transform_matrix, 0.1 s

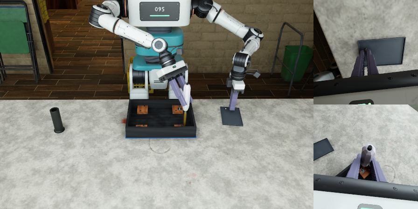R 604 106 172, 48 43 -76, 67 -75 0, 28. L 430 363 24, 0 0 -100, 100 -6 0, 8. Base. Camera 1538 -31 781, -83 1 -56, 1 100 0
right matrix: 0.568 0.667 0.482 0.604 0.509 -0.745 0.430 0.106 0.646 0.001 -0.763 0.172; gripper: 0.028
left matrix: 0.063 0.998 -0.004 0.430 0.998 -0.063 0.003 0.363 0.003 -0.004 -1.000 0.024; gripper: 0.008
base: 0.000 0.000 0.000

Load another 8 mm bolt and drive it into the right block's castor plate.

right matrix: 0.570 0.666 0.481 0.603 0.509 -0.746 0.431 0.105 0.645 -0.001 -0.764 0.164; gripper: 0.000
left matrix: 0.072 0.997 -0.004 0.431 0.997 -0.072 0.003 0.363 0.003 -0.004 -1.000 0.019; gripper: 0.009
